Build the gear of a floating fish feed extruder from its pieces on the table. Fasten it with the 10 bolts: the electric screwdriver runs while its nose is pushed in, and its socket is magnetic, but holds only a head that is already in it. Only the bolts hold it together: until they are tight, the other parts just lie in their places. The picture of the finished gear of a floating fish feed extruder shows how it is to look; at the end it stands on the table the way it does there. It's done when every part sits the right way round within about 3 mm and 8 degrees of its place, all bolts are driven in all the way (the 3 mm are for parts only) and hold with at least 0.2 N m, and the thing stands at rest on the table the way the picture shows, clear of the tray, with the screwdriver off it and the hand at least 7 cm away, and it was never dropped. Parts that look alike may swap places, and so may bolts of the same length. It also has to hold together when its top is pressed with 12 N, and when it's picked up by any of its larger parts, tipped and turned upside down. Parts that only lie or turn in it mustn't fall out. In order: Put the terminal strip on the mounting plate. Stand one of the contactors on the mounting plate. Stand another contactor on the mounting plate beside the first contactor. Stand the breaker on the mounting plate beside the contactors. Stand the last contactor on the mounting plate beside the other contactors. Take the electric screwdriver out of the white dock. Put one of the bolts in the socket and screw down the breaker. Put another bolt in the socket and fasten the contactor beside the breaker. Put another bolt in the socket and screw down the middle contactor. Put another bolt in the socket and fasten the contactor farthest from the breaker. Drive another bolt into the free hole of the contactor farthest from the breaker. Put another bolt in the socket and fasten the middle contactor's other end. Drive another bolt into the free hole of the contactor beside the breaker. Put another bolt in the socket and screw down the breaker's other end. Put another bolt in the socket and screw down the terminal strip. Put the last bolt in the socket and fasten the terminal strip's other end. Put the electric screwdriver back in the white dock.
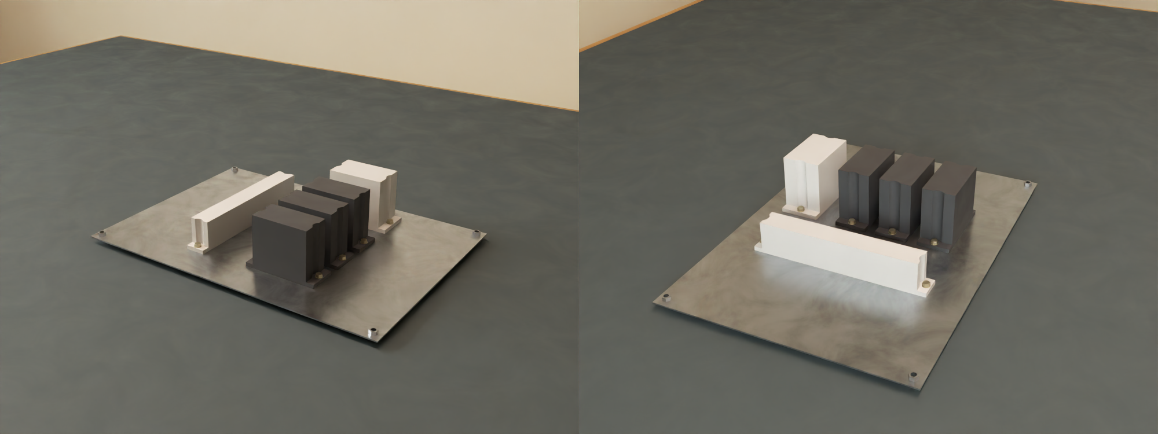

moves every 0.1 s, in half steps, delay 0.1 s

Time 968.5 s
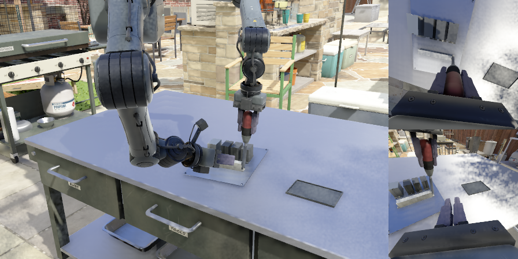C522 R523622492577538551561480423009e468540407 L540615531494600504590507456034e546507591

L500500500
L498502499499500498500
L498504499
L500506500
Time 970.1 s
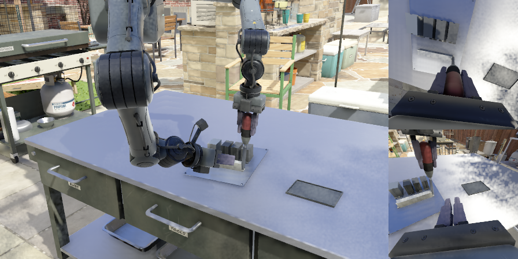C522 R524622492577538551561480423009e468540408 L540616531494600504590507456034e546508591

hold
L500506500
hold
hold
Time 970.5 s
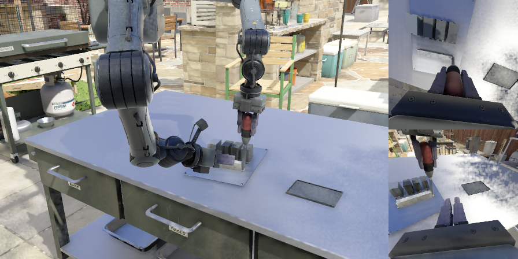C522 R524622492577538551561480423009e468540408 L540616531494600504590507456034e546508591

L500508500
hold
hold
L499506502
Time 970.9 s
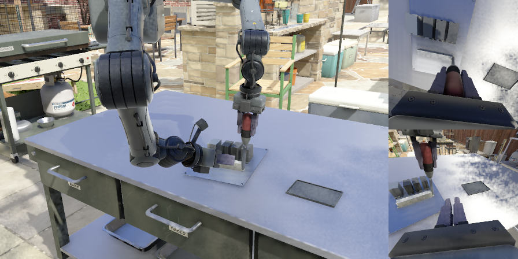C522 R524622492577538551561480423009e468540408 L540617531494600504590507456034e546508591

hold
L502506501
hold
hold
